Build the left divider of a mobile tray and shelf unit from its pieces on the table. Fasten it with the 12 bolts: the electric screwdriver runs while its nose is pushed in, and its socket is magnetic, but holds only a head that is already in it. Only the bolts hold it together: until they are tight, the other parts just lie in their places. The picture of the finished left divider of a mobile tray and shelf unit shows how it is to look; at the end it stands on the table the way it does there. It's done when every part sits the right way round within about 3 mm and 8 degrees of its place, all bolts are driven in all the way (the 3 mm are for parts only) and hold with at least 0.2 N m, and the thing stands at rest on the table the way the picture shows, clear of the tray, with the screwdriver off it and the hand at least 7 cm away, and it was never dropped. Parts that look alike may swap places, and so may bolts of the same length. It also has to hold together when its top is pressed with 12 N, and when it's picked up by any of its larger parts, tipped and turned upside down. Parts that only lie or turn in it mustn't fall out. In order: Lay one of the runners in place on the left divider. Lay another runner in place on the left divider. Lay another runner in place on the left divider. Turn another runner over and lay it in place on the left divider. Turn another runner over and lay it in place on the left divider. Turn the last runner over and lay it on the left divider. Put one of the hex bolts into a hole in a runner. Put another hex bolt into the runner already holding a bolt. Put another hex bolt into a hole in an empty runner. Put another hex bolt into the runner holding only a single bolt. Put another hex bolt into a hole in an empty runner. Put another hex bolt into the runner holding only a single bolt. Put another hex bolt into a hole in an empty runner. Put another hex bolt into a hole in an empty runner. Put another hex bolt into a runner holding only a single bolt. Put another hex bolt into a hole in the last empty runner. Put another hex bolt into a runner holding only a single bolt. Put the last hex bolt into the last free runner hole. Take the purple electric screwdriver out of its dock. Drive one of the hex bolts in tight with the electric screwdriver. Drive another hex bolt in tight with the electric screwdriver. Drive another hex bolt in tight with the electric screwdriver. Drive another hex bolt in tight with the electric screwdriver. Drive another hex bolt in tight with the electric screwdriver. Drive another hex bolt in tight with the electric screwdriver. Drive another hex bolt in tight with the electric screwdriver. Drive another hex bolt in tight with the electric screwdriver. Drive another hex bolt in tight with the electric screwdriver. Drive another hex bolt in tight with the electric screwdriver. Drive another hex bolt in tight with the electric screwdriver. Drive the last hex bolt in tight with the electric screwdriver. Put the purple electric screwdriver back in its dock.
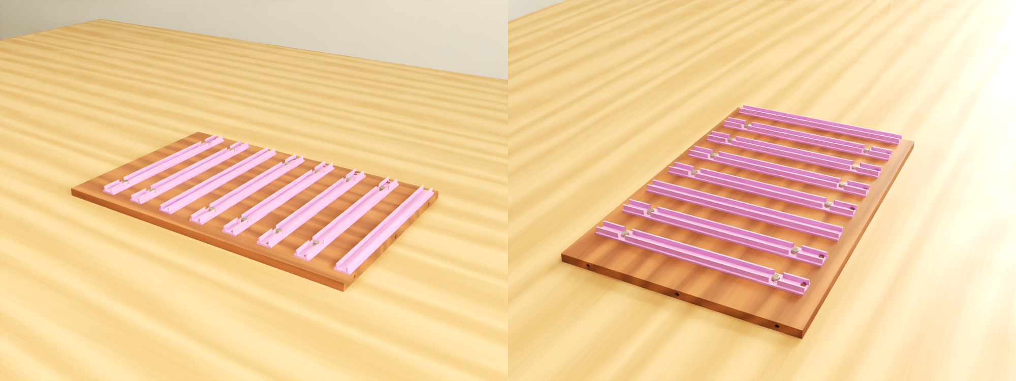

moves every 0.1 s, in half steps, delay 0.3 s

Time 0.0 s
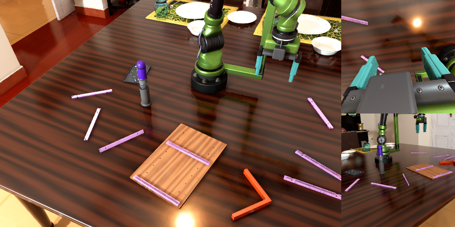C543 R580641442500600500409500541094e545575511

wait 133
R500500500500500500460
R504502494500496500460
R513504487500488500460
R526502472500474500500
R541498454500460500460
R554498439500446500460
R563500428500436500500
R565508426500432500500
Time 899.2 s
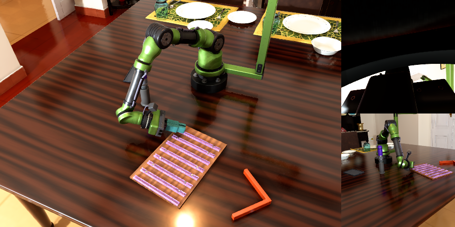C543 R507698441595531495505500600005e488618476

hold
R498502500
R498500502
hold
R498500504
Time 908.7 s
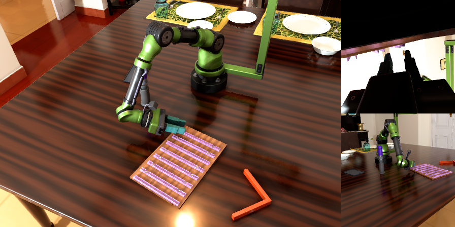C543 R507696442595532495505500600028e488617477

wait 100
R500500500500500502503
R500500500500498508500
R500500500501496516500
R502502500502492530495
R504502500501488544500
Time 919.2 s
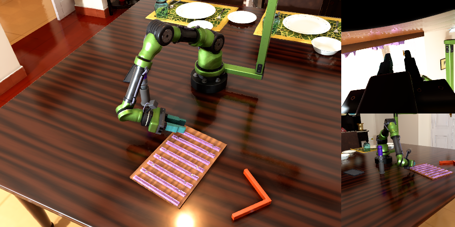C543 R507695442594532495505500600028e488615477

R504502500499486556500
R504502502498484564506
R504502502496484566500
R504502502494484566500
R502506504492484566500
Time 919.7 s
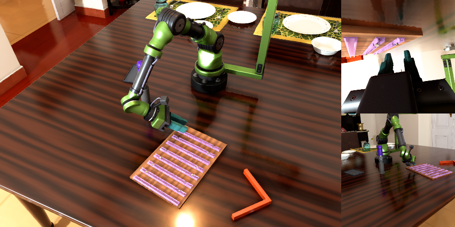C543 R508696442580560502497500600026e501604476

R502508504490482565500
R500510502490484560500
R500510502491486552500
R498508502492490538500
R500504502495494524500
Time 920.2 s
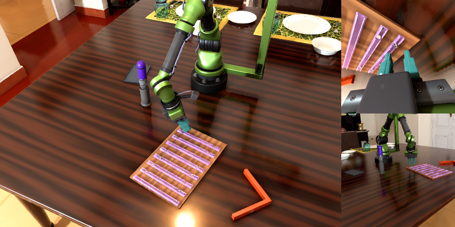C543 R509697443536593506484500599026e525587483

R500500500497498512500
R500500500
hold
hold
hold
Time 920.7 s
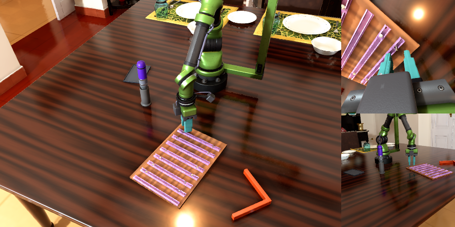C543 R509699443500600501474500597026e536583488

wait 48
R498502500500500500486
R498506498
R496510496
R498510498
R498508500
R500506500
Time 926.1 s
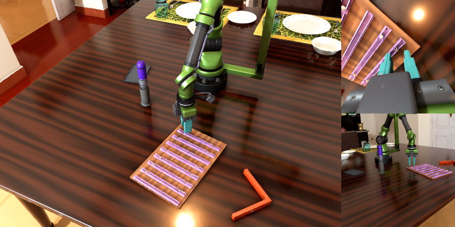C543 R509699443500600501474500597026e535584487

R500508498
R500508498
hold
hold
hold
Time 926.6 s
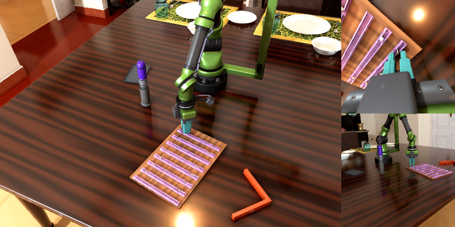C543 R508701443500600501474499597012e535585485

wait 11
R500502502
hold
hold
hold
hold
R500500500
hold
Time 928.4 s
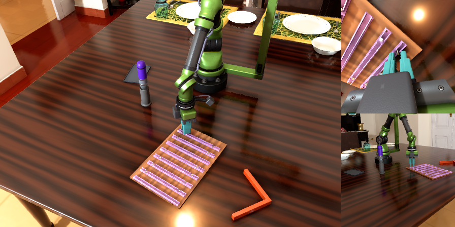C543 R508702443500600500474500597012e535585485

hold
hold
hold
hold
hold
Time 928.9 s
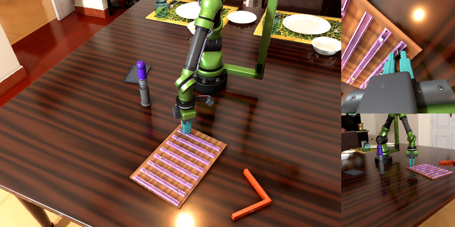C543 R508702443500600501474500597012e535585485

R500500500500500500497
hold
hold
R500500500500500500508
R500500500500500500497
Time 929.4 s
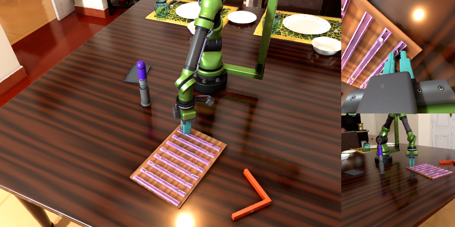C543 R508702443500600501474499597012e535585485

hold
hold
hold
hold
hold
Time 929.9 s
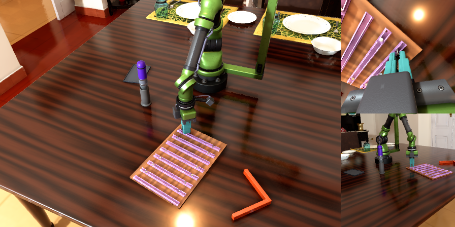C543 R508702443500600501474500597008e535585485

hold
hold
hold
R500504500500500500497
R500500500
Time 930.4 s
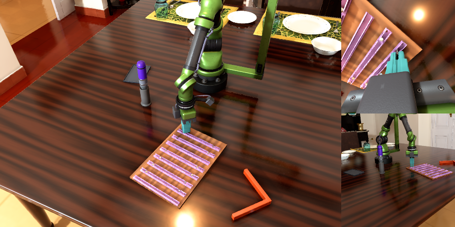C543 R508702443500600500474500597002e535585485

hold
hold
hold
hold
hold
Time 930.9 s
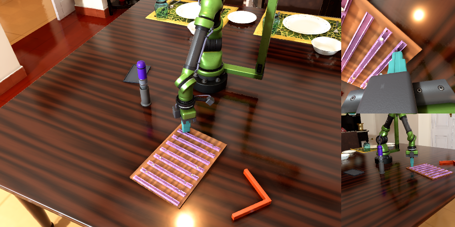C543 R508702443500600500474500597000e535585485

hold
hold
hold
hold
hold
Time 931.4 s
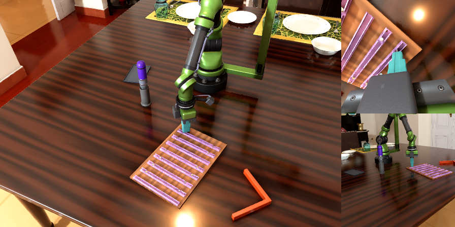C543 R508702443500600500474500597000e535585485

hold
hold
hold
hold
hold
hold
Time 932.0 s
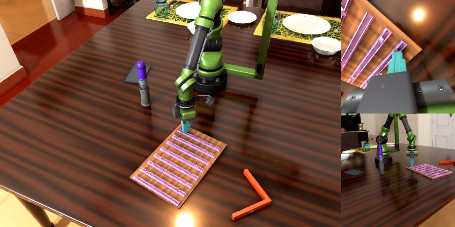C543 R508702443500600500474500597000e535585485

hold
hold
hold
hold
hold
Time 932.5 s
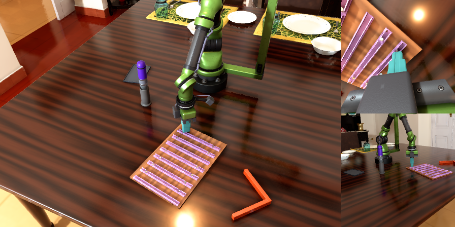C543 R508702443500600500474500597000e535585485

hold
hold
hold
hold
hold
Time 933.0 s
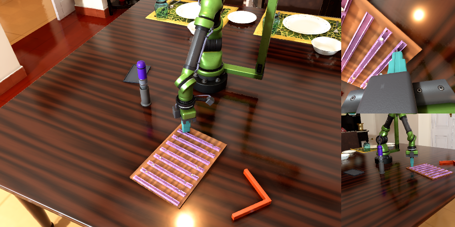C543 R508702443500600500474500597000e535585485

hold
hold
hold
hold
hold
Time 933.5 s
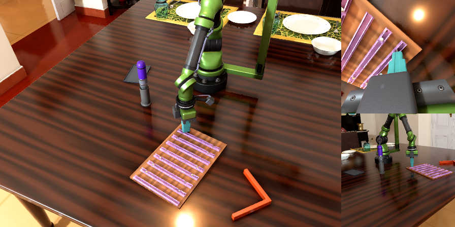C543 R508702443500600500474500597000e535585485

hold
hold
hold
hold
hold
hold
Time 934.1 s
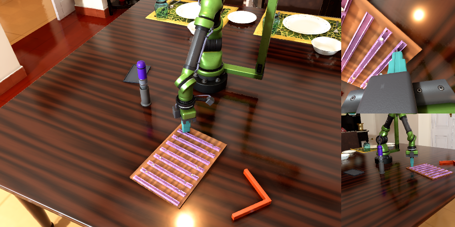C543 R508702443500600500474500597000e535585485

hold
hold
hold
hold
hold
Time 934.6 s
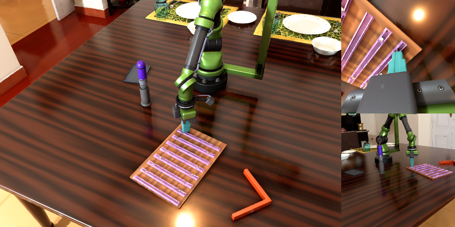C543 R508702443500600500474500597000e535585485

hold
hold
hold
hold
hold
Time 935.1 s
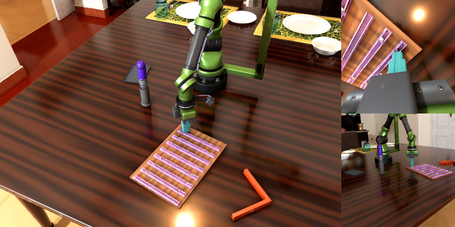C543 R508702443500600500474500597000e535585485

hold
hold
hold
hold
hold
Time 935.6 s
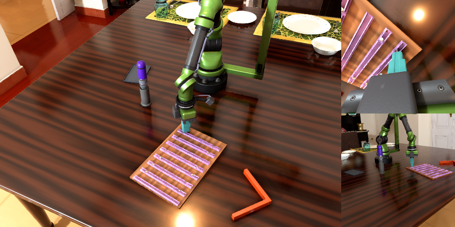C543 R508702443500600500474500597000e535585485

hold
hold
hold
hold
hold
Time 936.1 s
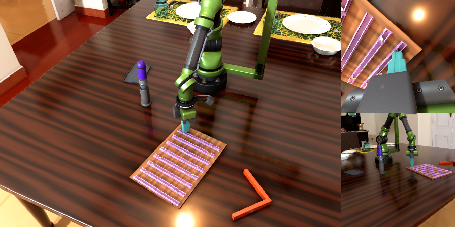C543 R508702443500600500474500597000e535585485

hold
hold
hold
hold
hold
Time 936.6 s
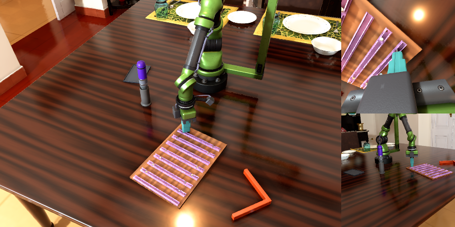C543 R508702443500600500474500597000e535585485

R500498500
R500494500
R500490500
R500490500500500500530
R500490498
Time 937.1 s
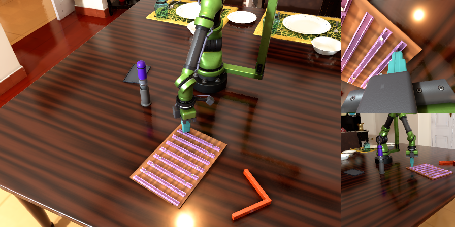C543 R508701443500600500474500597000e535585485

R500490498
R500492498
R500494500
hold
hold
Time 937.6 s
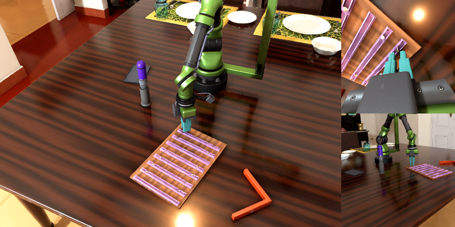C543 R508699442500600500474500597018e535584487

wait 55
R500500500500500500496
R500500500500494500500
R500500500500486500500
R500500500500470500500
R498500502500454500500
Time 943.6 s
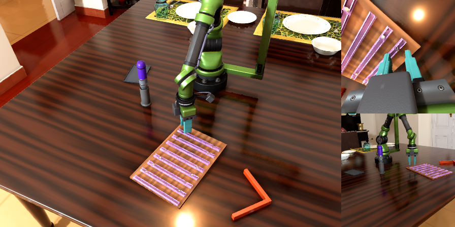C543 R508698443500600501474500597030e535583487

R498500502500438500500
R498500502500426500500
R496498502500422500500
R496498502500420500500
R496500502500420500500
